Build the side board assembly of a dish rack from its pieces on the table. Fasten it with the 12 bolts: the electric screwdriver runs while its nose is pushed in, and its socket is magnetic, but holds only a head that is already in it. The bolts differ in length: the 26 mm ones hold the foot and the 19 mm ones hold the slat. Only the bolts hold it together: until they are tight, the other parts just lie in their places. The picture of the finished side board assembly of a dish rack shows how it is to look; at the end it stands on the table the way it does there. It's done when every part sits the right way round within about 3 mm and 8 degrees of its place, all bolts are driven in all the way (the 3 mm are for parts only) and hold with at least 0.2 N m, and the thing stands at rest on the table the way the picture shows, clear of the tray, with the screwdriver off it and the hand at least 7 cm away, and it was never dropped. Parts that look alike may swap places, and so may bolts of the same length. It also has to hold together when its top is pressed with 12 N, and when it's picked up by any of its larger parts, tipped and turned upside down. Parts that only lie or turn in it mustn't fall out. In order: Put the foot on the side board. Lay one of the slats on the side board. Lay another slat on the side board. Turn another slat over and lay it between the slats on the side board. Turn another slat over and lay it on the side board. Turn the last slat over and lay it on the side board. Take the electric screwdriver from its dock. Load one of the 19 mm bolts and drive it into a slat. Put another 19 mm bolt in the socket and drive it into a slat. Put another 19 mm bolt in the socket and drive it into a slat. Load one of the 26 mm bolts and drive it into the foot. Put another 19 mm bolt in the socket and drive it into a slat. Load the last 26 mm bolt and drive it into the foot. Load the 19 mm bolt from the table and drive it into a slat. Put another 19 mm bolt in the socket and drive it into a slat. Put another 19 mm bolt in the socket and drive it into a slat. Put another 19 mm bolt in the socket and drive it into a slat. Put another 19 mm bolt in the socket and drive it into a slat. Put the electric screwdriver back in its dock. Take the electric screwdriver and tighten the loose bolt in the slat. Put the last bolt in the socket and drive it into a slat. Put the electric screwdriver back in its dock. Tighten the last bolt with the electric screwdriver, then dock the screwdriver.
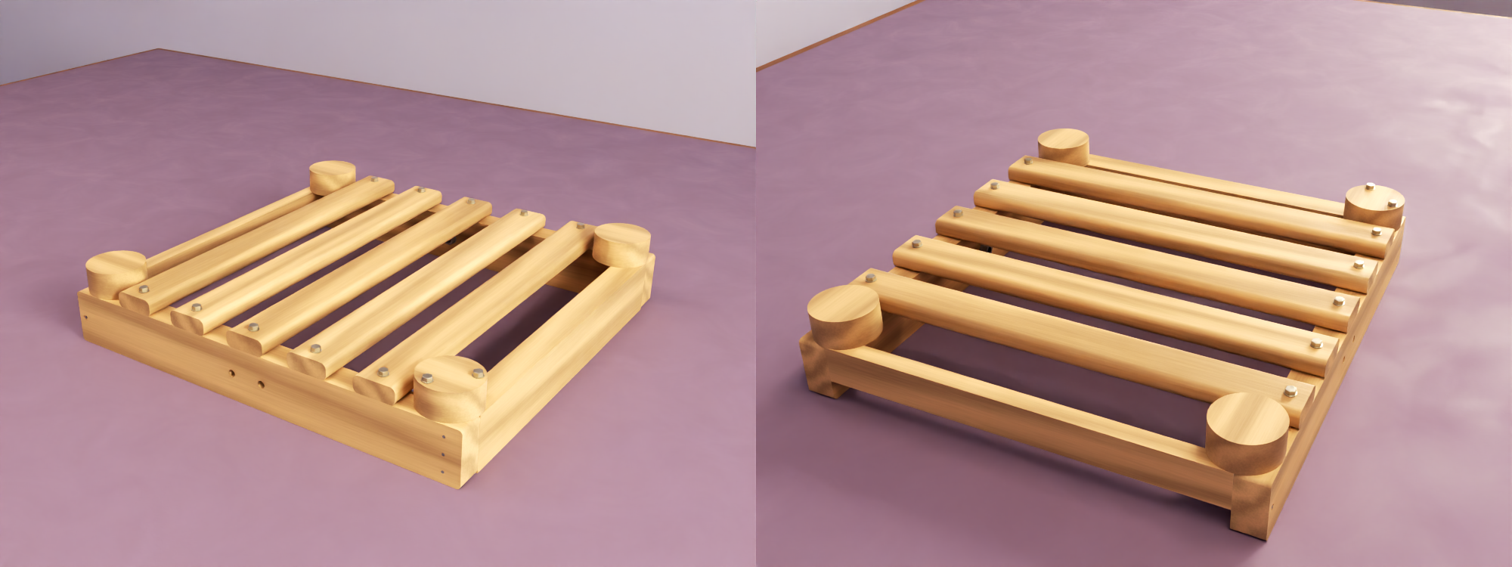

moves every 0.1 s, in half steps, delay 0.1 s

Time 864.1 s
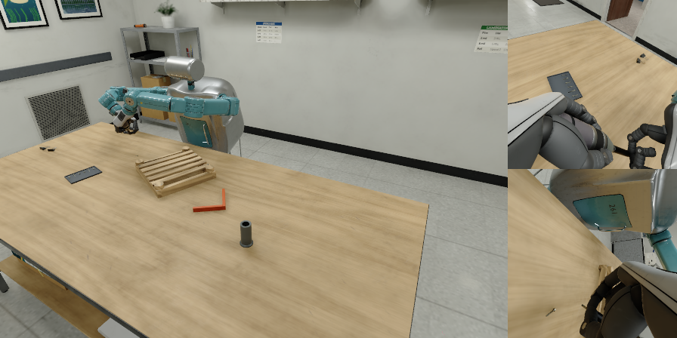C530 R329664642507583445598505520000t517540606i520550607m507545563e288630728 L334644623491569572569453554025t520473623i523432624m506433624e428611598

L497498498499500502500
L499496502494524524500
L499496502490540541500e528530473
L500496500488546547500
Ri500496498 L500496500488546547500
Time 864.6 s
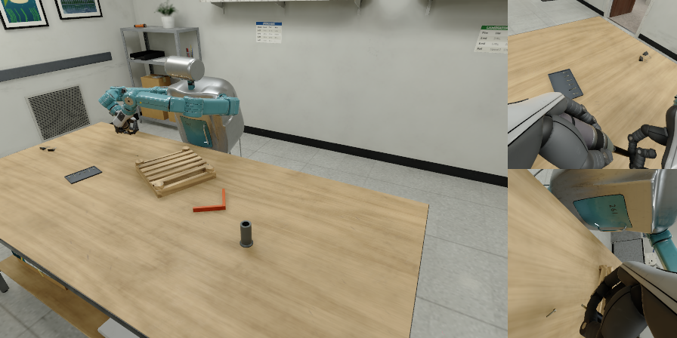C530 R329665642507583445598505520000t517540606i520550607m507545563e288631728 L333645623492569572576458550025t520473623i523432624m506433624e429613597

L500498500489546546500
L498498499491540539500
L499498497495522523500
L501494496
L502490494
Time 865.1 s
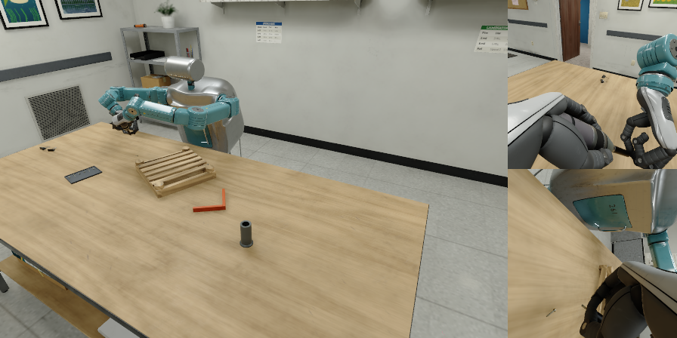C530 R329665642507583445598505520000t517540606i519550607m507545563e288631728 L333645623492573568598492521025t520473623i523432624m506433624e432625593

L502488489
L504486486
L505484484
L502484482
L501486484
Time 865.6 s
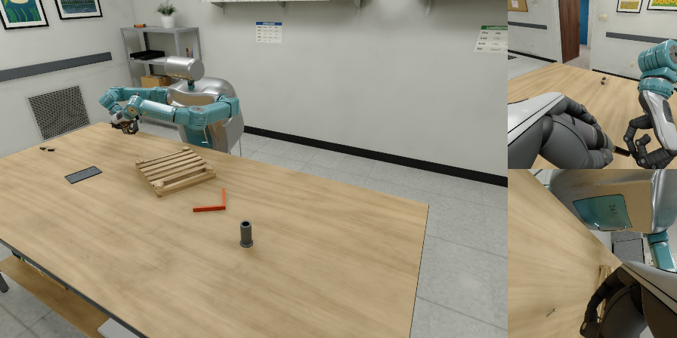C530 R329665642507583445598505520000t517540606i519550607m507545563e288631728 L334642620492573568598492521025t520473623i523432624m506433624e432624592

Ri501497498 L501492491
hold
hold
R500500500
hold
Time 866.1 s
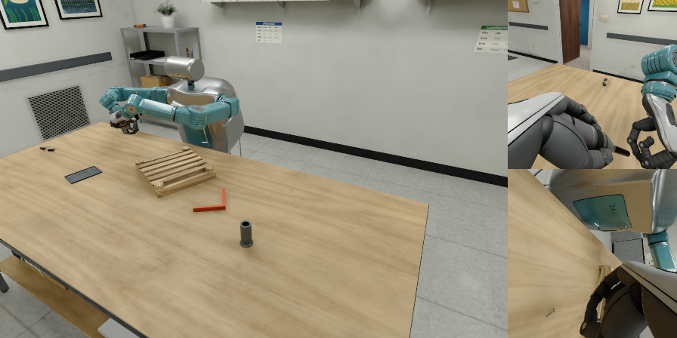C530 R329665642507583445598505520000t517540606i520550607m507545563e288631728 L334640618491573568598492521025t520473623i523432624m506433624e432624593

hold
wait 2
L499496497
R501498503 L502492494
R499496504 L501488491
R499494504 L502488489
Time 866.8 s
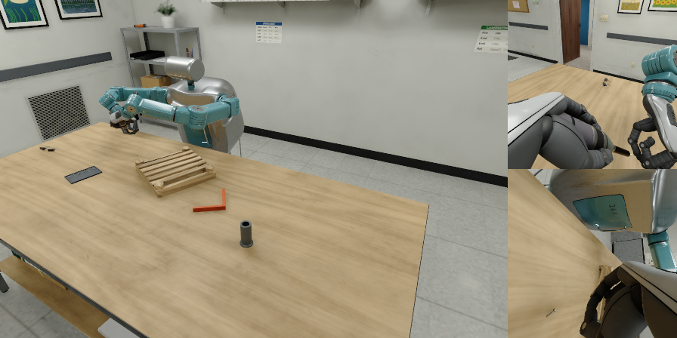C530 R329665642507583445598505520000t517540606i520550607m507545563e288631728 L334640617491573568598492521025t520473623i523432624m506433624e432624593

R499494504 L502488489
R501494506 L502488489
R500496507 L501490491
R500496507 L503490492
R498496506
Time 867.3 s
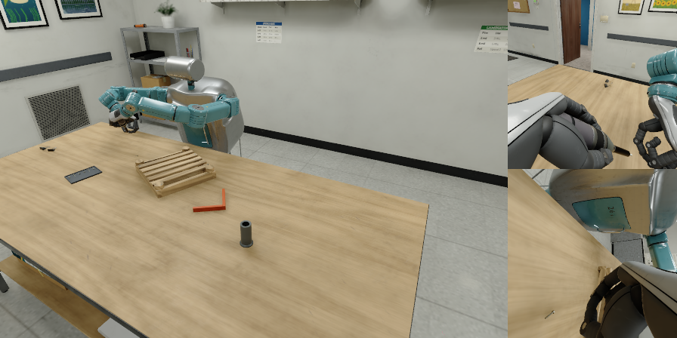C530 R329663643507583445598505520000t517540606i520550607m507545563e288630730 L335637615491573568597492521025t520473623i523432624m506433624e431622593

R498494506
R498494506
R498496506
R498496506
R500496507
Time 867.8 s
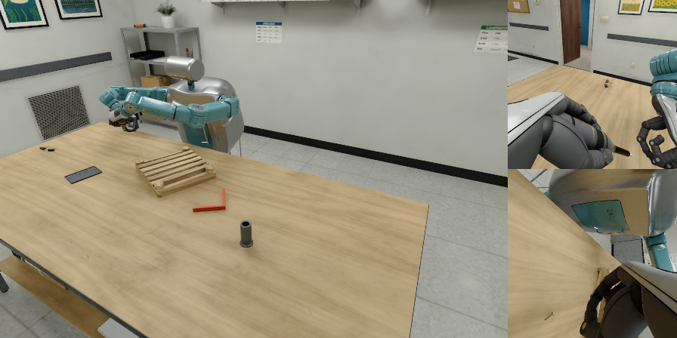C530 R328662645507583445598505520000t517540606i520550607m507545563e288630731 L335636614491573568598492521025t520473623i523432624m506433624e431622593

R501496506
R501496503
Lm499516492
hold
Lm500515492
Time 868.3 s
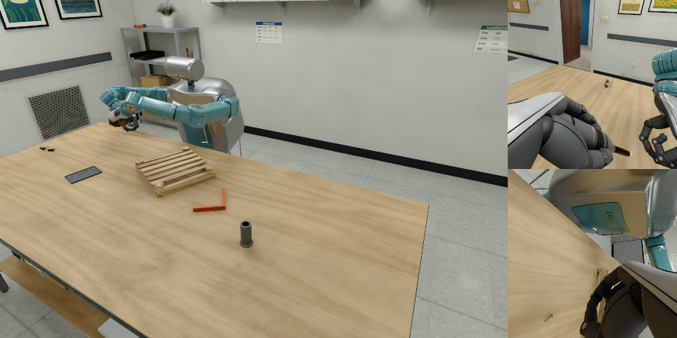C530 R328661646507583445598505520000t517540606i520550607m507545563e288630732 L335636614491573568597492521025t520473623i523432624m505433624e431622593

Lm501514493
Li499516495
Lm500515493
hold
Li498515495
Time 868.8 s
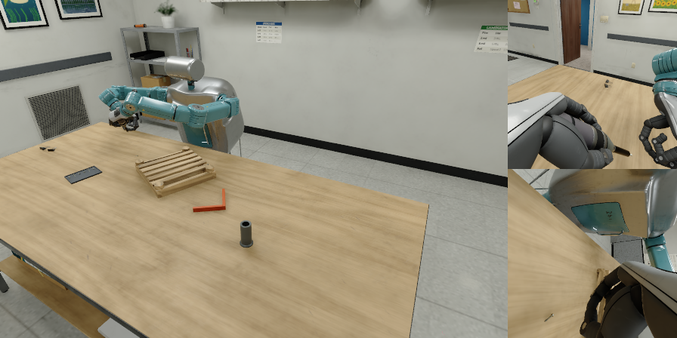C530 R328661646507583445598505520000t517540606i520550607m507545563e288630732 L335636614491573568598492521025t520473623i524433624m505434623e431622593

hold
hold
hold
hold
hold
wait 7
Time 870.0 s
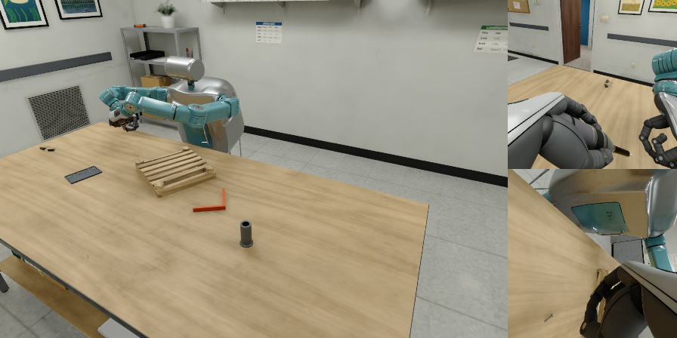C530 R328661646507583445598505520000t517540606i520550607m507545563e288630732 L335636614491573568598492521025t520473623i524432624m504434623e431622593

Lm501514493
Li498516495
hold
Lm500515493
hold
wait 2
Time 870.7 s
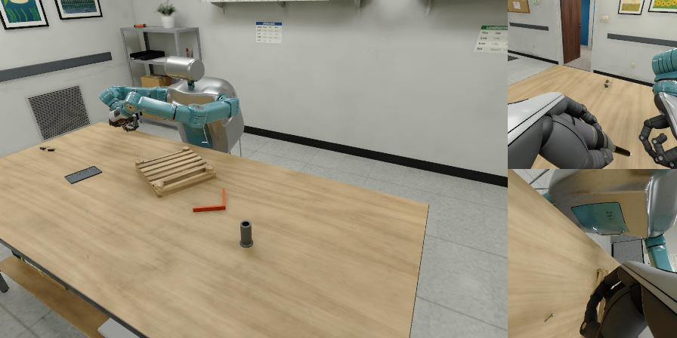C530 R328661646507583445598505520000t517540606i520550607m507545563e288630732 L335636614491573568598492521025t520473623i524433624m505434623e431622593

hold
hold
hold
hold
hold
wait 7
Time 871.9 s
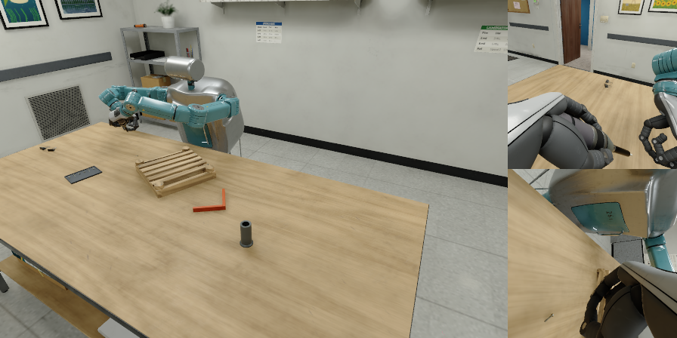C530 R328661646507583445598505520000t517540606i520550607m507545563e288630732 L335636614491573568598492521025t520473623i524433624m505434623e431622593

hold
hold
hold
hold
hold
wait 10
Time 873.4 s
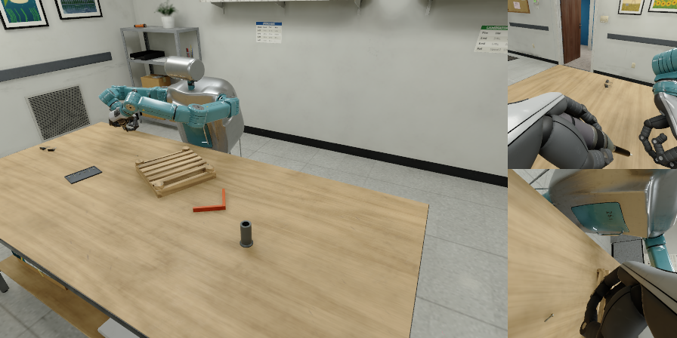C530 R328661646507583445598505520000t517540606i520550607m507545563e288630732 L335636614491573568598492521025t520473623i524433624m505434623e431622593

hold
hold
Lm500514493
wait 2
R498500499501504498500 L503496495
R496500495502510494500 L507494490496500499500
R490502489505518489500t501504498i500498498m500500501 L513492480492500497500e509482497
R485502483507528483500t501503499i500501499m500499505 L522490469488500497500
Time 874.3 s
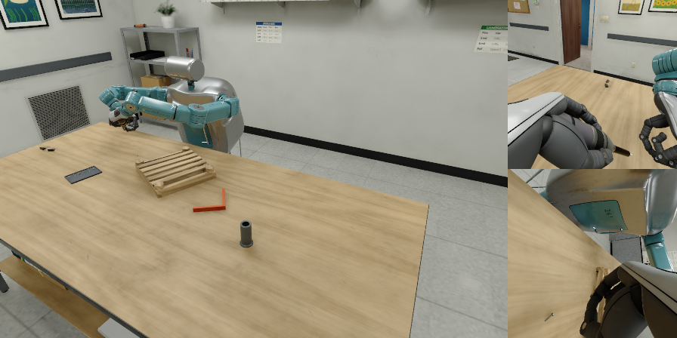C530 R328661645507583445599503516000t517540606i520550607m507545563e288630733 L335636613491574567597492521025t520473623i524433624m505434623e432622593

R479502474507540478500t501497500i499507500m500500506e502500511 L530490455483500496500
R474502471509548475500t500498500i499505501m500499508 L536486449477502495500
R474504471510552473500t500495500i499506501m499500507 L544488440474502492500
R473506468511552472500 L546492430471502493500
R473504468510554473500i499502500m500500502 L549492425469502492500i497517494
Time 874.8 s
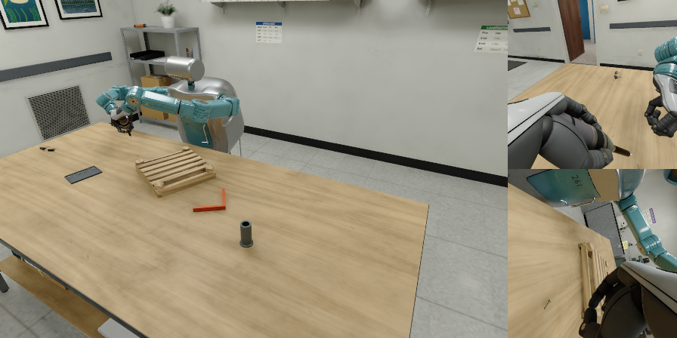C530 R322662639505587450596483479000t518538606i519556608m506543572e289631735 L344634601495584554597492522025t520473623i524433624m505434623e437616592

R475504469509554475500 L553492430469500492500
R475506469506554476500 L555498431469500492500
R473506468508554477500 L555502431469502492500e538480494
R475508469508554477500e500494500 L553506430469502492500
R476508470508556477500 L550508427469500492500
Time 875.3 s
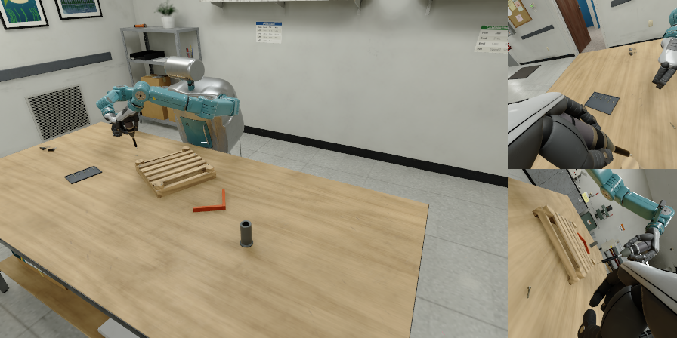C530 R315664631502590456568467435000t518536606i518558608m506544574e289632736 L358634581502596529597491523025t520473623i523432624m505434623e445611590

R478506471507556478500 L545512434471502493500
R476510470507556478500 L540524443476502494500
R475512469509556479500 L533528453480500494500
R476512470509558479500 L529524464483500496500t501469487
R475510469508558481500 L520522477489500498500
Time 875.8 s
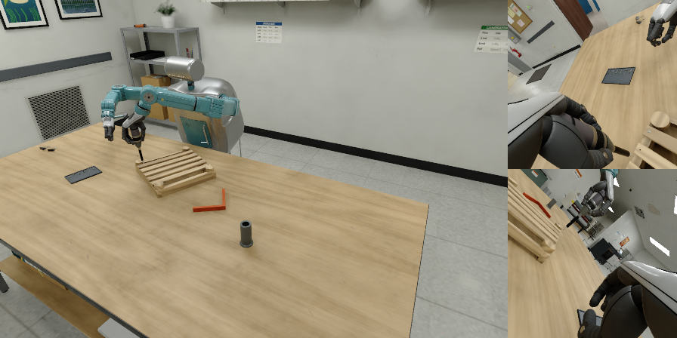C530 R308667623501593463520464409000t518536606i518558608m506544574e288631733 L370639563508600505597491524025t520473623i523432624m505434623e454611588

R473510468507560483500 L512524486494500498500
R473510468507560483500 L505520492
R475512469505560484500e497498443 L501512498
R475514469505560484500 L500506500
R476514470507560486500
